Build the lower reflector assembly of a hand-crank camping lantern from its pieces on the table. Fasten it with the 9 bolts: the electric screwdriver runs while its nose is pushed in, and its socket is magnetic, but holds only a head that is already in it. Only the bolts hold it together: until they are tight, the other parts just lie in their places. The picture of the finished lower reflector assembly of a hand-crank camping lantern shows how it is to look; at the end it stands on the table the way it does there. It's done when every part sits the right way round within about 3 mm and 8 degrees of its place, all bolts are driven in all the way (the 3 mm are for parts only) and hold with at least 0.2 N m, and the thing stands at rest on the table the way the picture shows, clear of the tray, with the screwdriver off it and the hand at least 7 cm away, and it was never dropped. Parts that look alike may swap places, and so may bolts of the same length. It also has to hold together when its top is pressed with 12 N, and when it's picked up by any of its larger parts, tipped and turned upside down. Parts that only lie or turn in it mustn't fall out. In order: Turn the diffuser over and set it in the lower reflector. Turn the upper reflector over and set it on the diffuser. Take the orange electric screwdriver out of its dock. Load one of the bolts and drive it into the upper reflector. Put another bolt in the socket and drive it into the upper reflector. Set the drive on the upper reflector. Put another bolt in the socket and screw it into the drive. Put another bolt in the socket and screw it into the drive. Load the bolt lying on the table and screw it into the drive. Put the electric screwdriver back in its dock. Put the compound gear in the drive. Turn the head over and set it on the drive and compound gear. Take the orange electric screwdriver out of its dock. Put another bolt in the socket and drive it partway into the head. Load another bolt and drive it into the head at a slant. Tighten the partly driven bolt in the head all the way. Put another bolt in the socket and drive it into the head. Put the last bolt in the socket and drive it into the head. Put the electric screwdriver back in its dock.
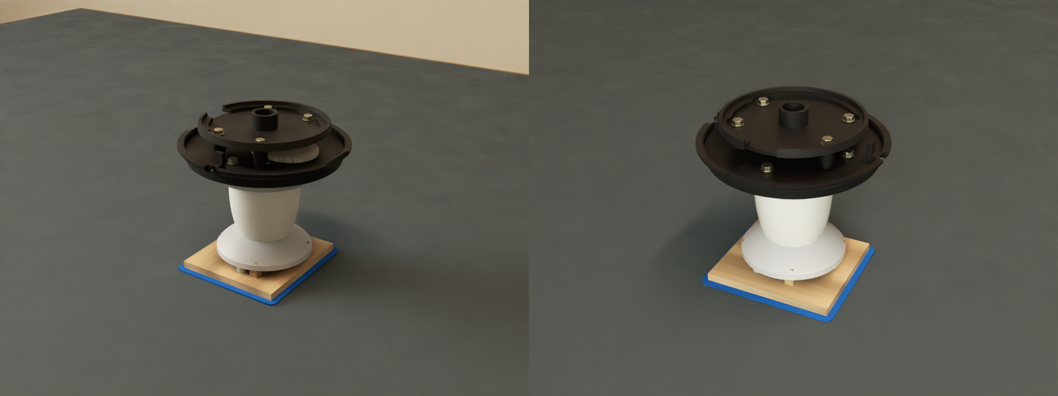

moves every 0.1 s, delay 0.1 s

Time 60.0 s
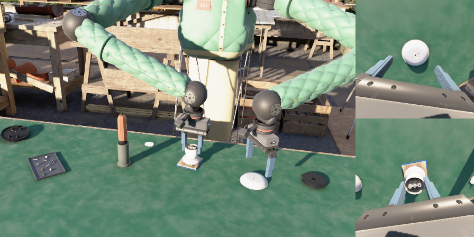C525 R515654510500600501406500535046e411555565 L568654482500600500467500594110e675560542

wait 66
R500499502500500500515
hold
hold
hold
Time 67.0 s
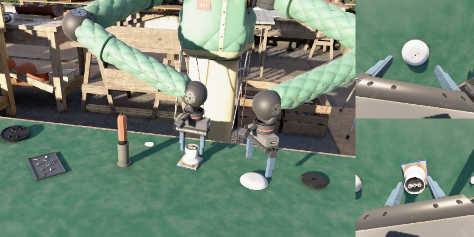C525 R515655510500600501406500535061e411555565 L568654482500600500467500594110e675560542

R499497501 L499499501500501500500
R499494501 L498503501500503500500
R498489501 L497509501500505500500
R496482502 L496516501499508500500
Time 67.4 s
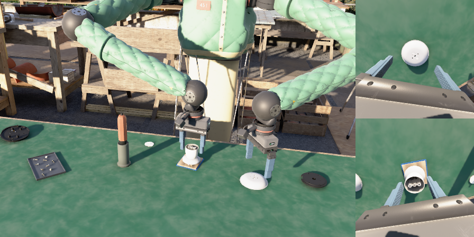C525 R515653510500600501406500535061e410554565 L567656482500600500471500596110e674561541

R492476503 L495521500499510500500
R485472504500499500500 L496520500500507500500
R476471505500498500500e482483509 L498517500500504500500
R466472507500498500500 L499511500e490507496
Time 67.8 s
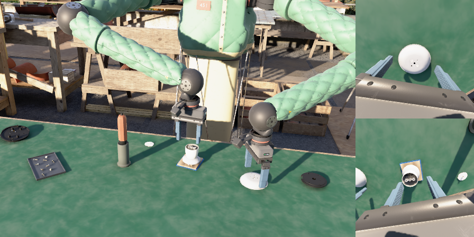C525 R509642511500600501406500533061e403547569 L566665481500600500481500598110e671566541

R460473507500498500500 L499505501
R457474507500498500500
R457476509500497500500
R456475508500497500500e473486525
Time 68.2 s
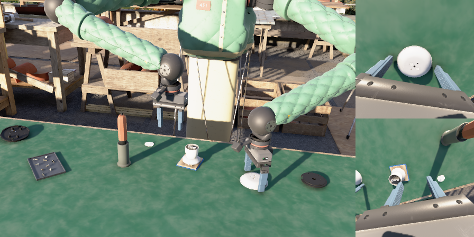C525 R491631515500600501405500530061e389540581 L566667481500600500482500598110e671566541

R457475509500498501500
R457475510500498501500
R457475509500497500500
R456473509500497500500e477487528
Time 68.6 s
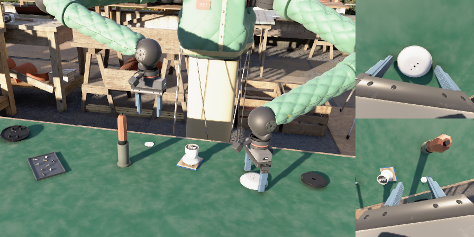C525 R472620518500600500403500526061e376533595 L566667481500600500482500598110e671566541

R459474508500497500500 Le493504497
R459475508
R457474508500498501500
R457477510501497501500
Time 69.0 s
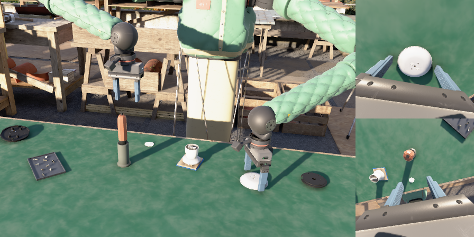C525 R453609522500600500403500522061e366526610 L566667481500600500482500598110e671566541

R459475508
R465478507500498500500
R471481506
R481486504500499501500
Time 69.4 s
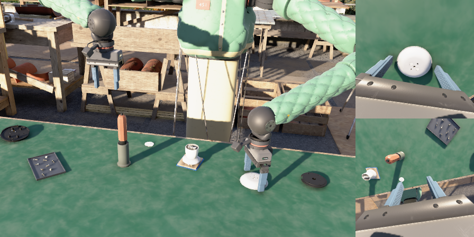C525 R437600525500600500402500519061e360524623 L566667481500600500482500598110e671566541

R489492502500499501500
R496496501
hold
hold
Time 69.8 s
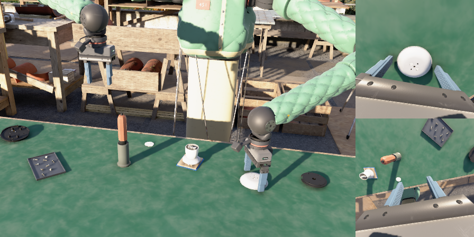C525 R434598525499600500402499518061e359524626 L566667481500600500482500598110e671566541

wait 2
L501499501
L501500501
L501502501
L501503501
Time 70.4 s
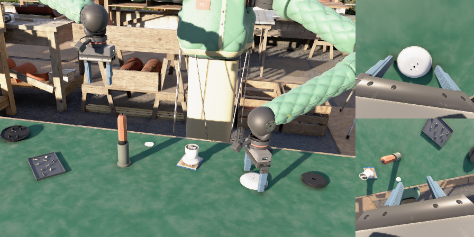C525 R434598525499600500402499518061e359524626 L566667481500600500482500598110e671566541

L501503501
L501502501
hold
L501499501
hold
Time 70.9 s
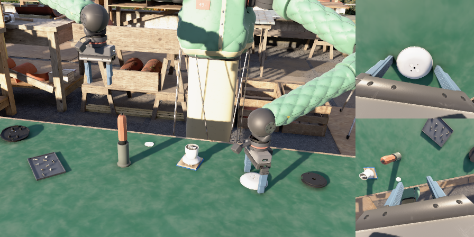C525 R434598525499600500402499518061e359524625 L566668481500600500482500598110e670567541

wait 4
L501499501500500500460
L501499501500500500460
L501499501499500500460
L500499501500500500460
